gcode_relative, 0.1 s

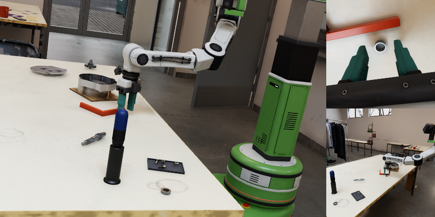R 843 291 34, 0 0 -100, -83 -56 0, 47. Base. Camera 1312 1993 553, -33 -90 -27, -94 30 17

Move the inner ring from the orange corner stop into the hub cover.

G91 G1 X-0.5 Y0.3 Z-3.5 A0.0 B0.0 C0.0 S42.7
